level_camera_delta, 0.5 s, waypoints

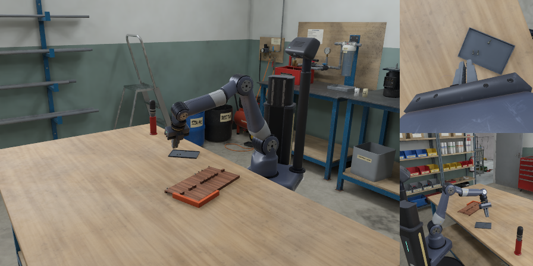R -122 589 1674, -15 89 43, 89 -7 46, 6. Base. Camera 660, 0 30 95, 100 0 0

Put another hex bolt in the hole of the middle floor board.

R534497383450492451498
